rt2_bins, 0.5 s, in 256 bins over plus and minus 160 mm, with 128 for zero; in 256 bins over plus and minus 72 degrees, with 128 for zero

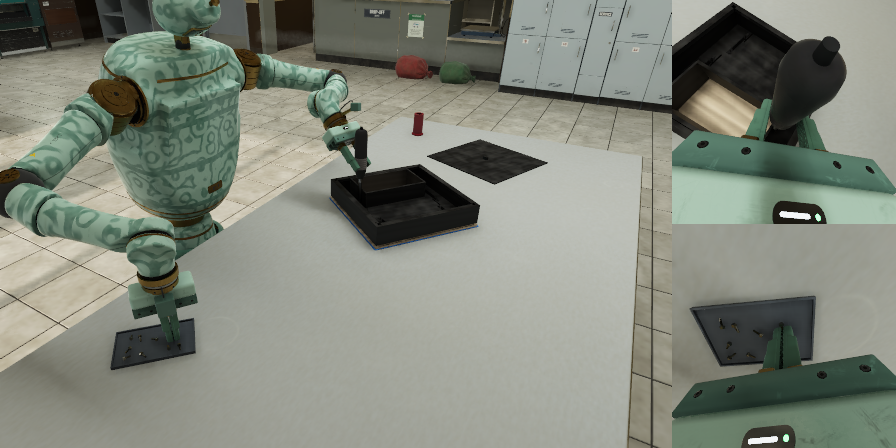R 479 -481 775, 0 0 -100, 59 81 0, 2. L 552 174 904, 71 -22 -67, -29 -96 1, 35. Base. Camera 1086 -910 1407, -43 75 -50, 87 49 0

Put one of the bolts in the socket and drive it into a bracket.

0 128 128 128 128 128 128 255 131 128 128 128 128 128 255 128 128 128
